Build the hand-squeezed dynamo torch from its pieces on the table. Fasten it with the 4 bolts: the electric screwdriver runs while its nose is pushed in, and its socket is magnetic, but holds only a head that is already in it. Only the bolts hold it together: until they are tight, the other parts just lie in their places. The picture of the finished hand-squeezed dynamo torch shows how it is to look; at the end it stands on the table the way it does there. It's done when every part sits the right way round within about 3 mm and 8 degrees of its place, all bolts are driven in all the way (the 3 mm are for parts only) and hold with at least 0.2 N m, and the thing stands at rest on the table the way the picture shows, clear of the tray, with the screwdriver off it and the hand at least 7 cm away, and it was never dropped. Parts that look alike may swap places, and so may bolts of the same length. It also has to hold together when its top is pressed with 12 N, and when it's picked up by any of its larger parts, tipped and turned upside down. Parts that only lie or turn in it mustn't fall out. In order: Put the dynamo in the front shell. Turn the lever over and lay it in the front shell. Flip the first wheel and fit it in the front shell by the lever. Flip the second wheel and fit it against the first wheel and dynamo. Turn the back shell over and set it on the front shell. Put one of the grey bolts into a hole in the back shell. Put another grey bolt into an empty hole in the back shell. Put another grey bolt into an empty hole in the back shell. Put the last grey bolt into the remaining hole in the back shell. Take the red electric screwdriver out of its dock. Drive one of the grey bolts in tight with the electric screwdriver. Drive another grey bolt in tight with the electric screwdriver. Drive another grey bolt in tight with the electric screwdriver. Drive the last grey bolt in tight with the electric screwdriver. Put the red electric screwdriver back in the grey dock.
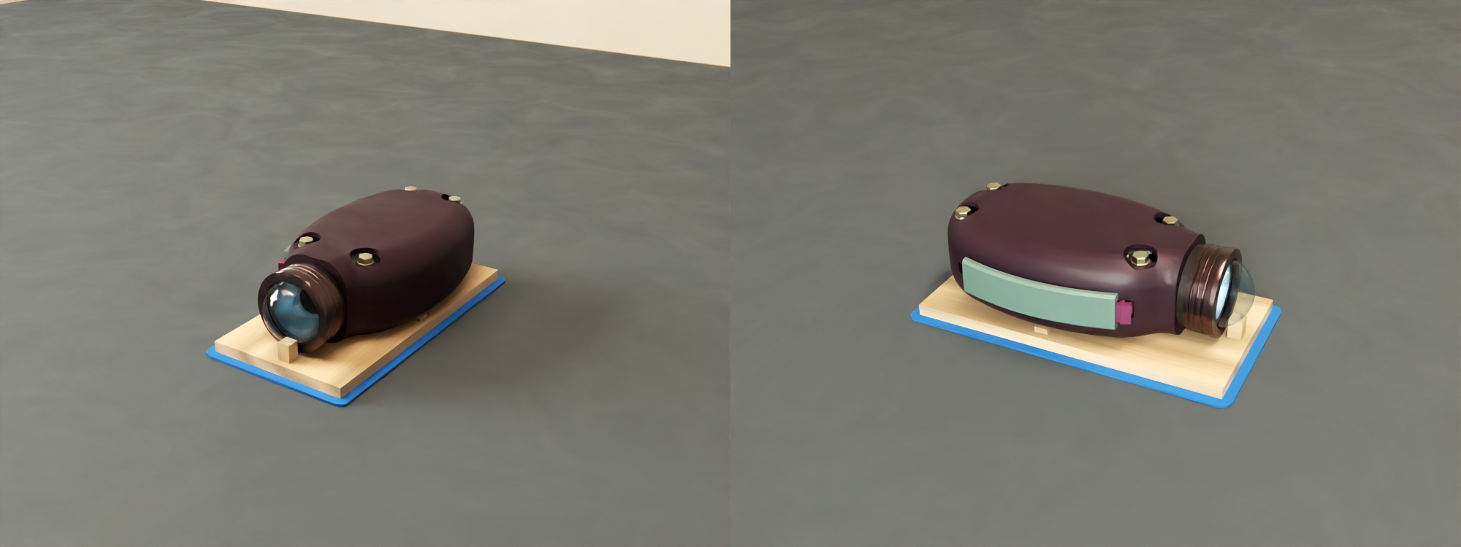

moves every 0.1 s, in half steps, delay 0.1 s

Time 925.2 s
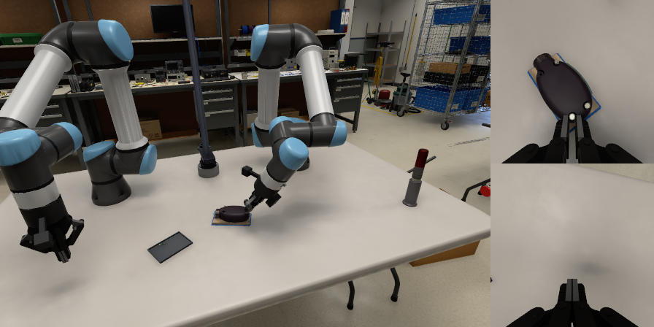C525 R385613374500600500412500453000 L497628438457584534565503576006

L500508500
L500508500
L500508500
L500508500
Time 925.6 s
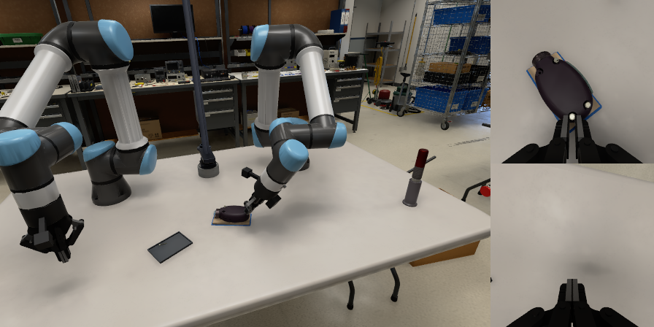C525 R385613374500600500412500453000 L497629438457584534565503576006

L500508500
hold
hold
hold
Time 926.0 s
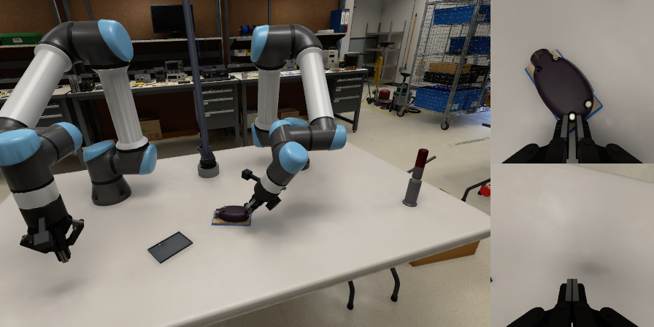C525 R385613374500600500412500453000 L497631438457584534565503576006

hold
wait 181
L500500500499500502515
L500500500499500502506
hold
